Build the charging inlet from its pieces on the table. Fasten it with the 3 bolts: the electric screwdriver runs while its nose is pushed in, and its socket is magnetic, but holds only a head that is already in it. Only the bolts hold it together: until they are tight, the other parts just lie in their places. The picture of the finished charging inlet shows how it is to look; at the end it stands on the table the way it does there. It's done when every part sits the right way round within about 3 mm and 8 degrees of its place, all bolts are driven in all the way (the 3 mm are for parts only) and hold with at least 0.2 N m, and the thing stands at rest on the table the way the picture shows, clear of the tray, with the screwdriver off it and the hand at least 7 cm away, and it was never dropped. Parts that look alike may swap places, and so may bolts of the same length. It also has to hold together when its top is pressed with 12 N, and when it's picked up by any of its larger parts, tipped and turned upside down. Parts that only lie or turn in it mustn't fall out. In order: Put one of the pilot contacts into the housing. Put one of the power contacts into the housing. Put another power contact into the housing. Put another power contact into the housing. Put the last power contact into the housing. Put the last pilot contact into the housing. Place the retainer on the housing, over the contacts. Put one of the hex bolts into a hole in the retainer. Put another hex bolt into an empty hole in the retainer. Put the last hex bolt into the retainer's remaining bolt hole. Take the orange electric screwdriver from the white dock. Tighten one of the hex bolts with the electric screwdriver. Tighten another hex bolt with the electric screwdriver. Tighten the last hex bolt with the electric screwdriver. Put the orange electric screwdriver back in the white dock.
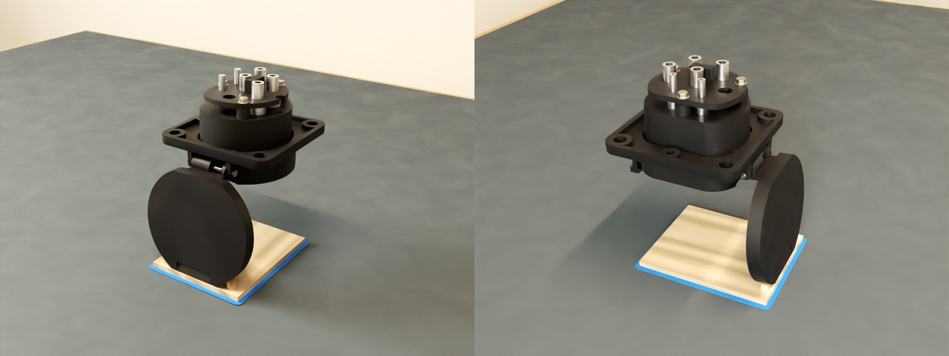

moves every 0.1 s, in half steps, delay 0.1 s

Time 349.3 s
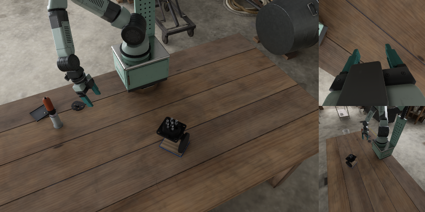C551 R423745462531595490470500405073e402628518

R396512556512502536500
R402526554510502534500
R420548544508500526500
R440570534508500520503
R466580520506500512500
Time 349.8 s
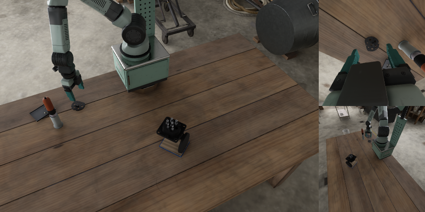C551 R398753476505600498468500405082e407622516

R484574510502500506500
R496558502
R498536500
R500518498
hold
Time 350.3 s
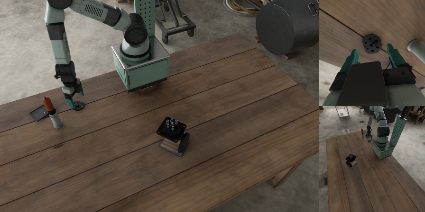C551 R395767478501600500468500405082e402631502

hold
hold
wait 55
R498504500500500500503
R498510500
R496520500500498500494
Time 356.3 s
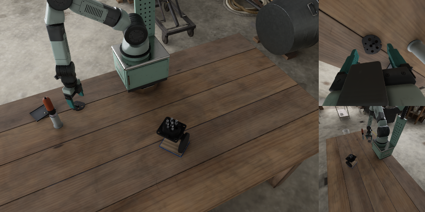C551 R395768477500600500468500405082e402631501

R492534500
R490540500
R494538500
R498530500
R498520500
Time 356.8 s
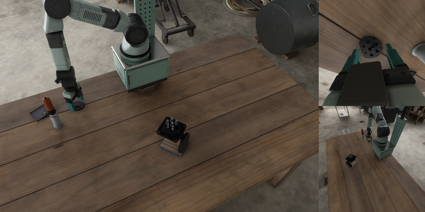C551 R393776478501600500469500405076e399638495

R500512500
hold
hold
hold
hold
